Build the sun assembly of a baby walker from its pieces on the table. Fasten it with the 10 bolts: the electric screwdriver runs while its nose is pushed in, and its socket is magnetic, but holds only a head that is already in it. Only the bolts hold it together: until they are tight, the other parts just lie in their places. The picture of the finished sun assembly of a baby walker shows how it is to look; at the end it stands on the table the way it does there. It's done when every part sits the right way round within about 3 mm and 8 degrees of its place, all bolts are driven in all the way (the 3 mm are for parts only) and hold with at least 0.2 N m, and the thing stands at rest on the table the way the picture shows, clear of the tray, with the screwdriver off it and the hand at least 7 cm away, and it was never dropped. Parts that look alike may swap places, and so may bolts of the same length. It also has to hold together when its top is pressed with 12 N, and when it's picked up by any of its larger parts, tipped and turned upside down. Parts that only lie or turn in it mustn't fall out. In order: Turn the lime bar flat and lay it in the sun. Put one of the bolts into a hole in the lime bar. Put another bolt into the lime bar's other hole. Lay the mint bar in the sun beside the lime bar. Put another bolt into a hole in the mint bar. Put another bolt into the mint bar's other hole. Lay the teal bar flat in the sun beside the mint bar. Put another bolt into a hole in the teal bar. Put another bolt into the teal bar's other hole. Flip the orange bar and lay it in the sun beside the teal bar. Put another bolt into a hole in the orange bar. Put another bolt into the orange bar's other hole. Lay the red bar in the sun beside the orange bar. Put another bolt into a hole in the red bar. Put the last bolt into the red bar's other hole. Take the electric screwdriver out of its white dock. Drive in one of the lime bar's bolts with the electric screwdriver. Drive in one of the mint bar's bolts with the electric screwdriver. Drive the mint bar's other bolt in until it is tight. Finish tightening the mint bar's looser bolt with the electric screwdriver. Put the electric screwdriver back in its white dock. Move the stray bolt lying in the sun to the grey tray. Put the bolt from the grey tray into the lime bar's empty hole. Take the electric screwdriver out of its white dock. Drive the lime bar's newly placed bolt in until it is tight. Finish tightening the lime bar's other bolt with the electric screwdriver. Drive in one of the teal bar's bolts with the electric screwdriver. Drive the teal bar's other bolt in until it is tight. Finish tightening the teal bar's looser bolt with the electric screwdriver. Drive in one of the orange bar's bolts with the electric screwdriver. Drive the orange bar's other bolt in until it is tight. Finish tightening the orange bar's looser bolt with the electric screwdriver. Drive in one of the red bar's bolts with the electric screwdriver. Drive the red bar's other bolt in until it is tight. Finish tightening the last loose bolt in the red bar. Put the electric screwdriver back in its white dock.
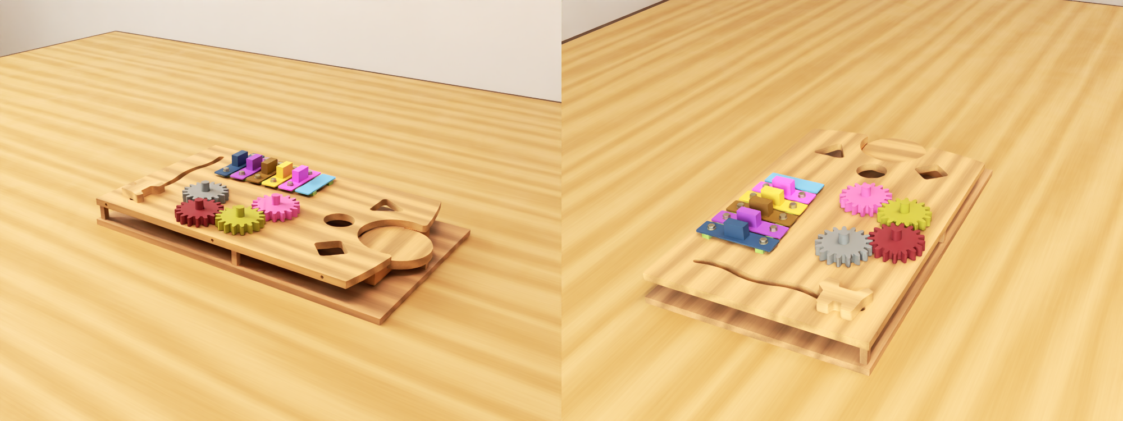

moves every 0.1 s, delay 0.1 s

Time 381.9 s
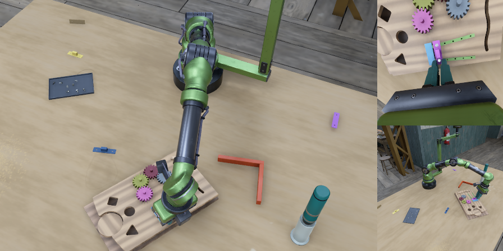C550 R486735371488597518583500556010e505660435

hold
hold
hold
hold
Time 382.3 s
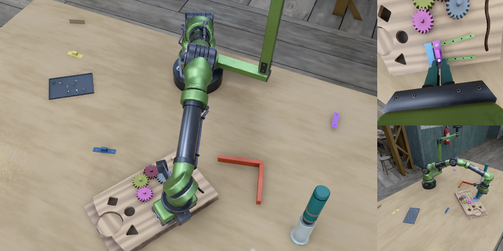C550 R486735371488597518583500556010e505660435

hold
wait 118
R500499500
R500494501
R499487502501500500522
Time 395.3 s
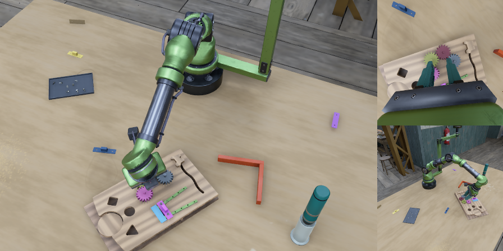C550 R470728400502590544590479538032e497648442

R474498547508511494500
R473498547507512493500
R473498546506512494500
R474499545504512494500
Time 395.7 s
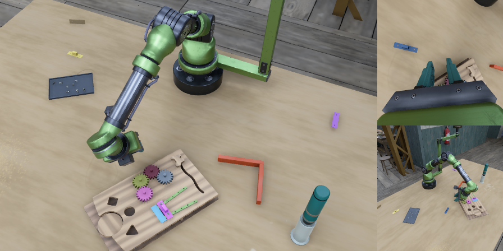C550 R460727419517584552592468521032e489644447

R474499544502512494500
R474499544501512495500
R475500544499512496500
R476501544498512497500
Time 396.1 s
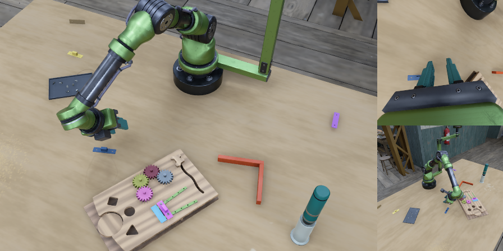C550 R447727441536580549591459501032e479640454

R475500544497511498500
R474499545495511499500e484493519
R475498545494511501500
R475498545493511503500
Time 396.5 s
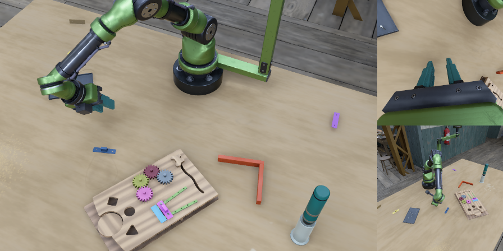C550 R436727461546581536589456487032e472637463

R474498544492511504500
R473497544491510506500
R472498544491510508500
R472499544492509510500
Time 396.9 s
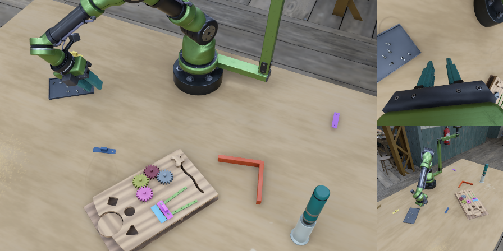C550 R426726479544587520589459479032e466633475

R473500545492508511500
R474501545493508512500
R473504545495507513500
R472508545496506513500
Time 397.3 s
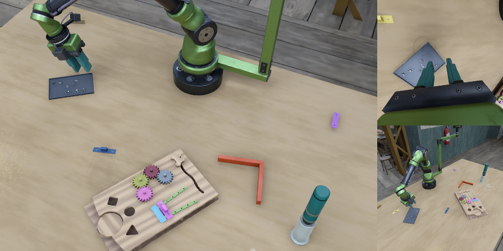C550 R413726502529596502592473470032e463630487

R473511545498505513500e488505516
R474512543500504512500
R477512540501503511500
R480512536501503509500
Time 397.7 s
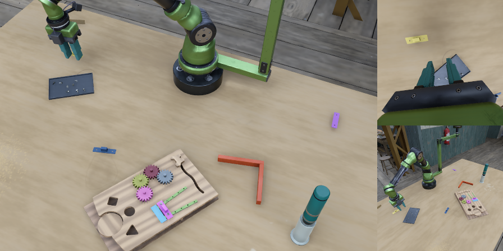C550 R401731522510599498593490464032e457632495

R486509527501502507500
R491506519501502505500
R495504512501501503500
R497503507501500502500
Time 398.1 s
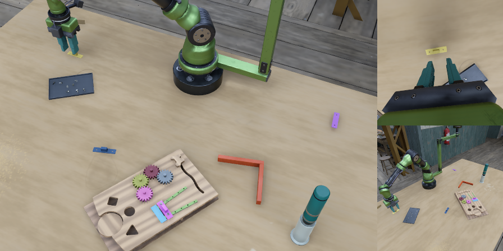C550 R396734533501600500592499460032e454635501

R499502503
hold
hold
hold
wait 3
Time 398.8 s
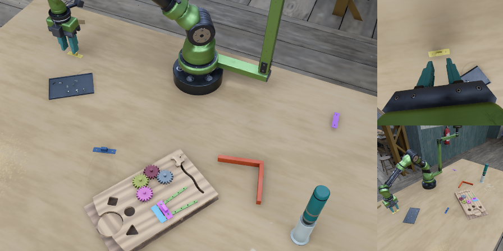C550 R396735534500600500592500461032e453635502

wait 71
R501504502500501500500e497503497
R502510505e494507495
R502514506500501500500
R502516504
R501514503
